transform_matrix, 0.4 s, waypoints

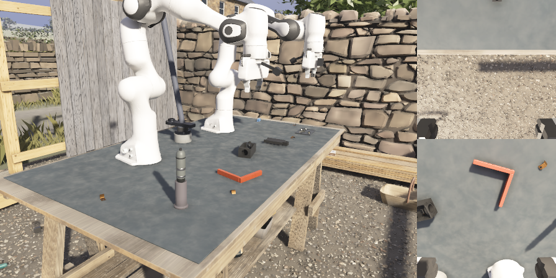R 542 -261 361, 1 0 -100, 0 -100 0, 80. L 623 222 390, 0 0 -100, 0 100 0, 80. Camera 1057 -1378 490, -52 81 -27, 84 54 2
right matrix: 1.000 0.000 0.009 0.542 0.000 -1.000 -0.003 -0.261 0.009 0.003 -1.000 0.361; gripper: 0.080
left matrix: -1.000 -0.001 -0.005 0.623 -0.001 1.000 -0.001 0.222 0.005 -0.001 -1.000 0.390; gripper: 0.080

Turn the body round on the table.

right matrix: 1.000 0.026 0.009 0.542 0.026 -1.000 -0.003 -0.266 0.009 0.003 -1.000 0.352; gripper: 0.040
left matrix: -1.000 -0.014 -0.008 0.617 -0.014 1.000 -0.004 0.216 0.008 -0.004 -1.000 0.385; gripper: 0.076
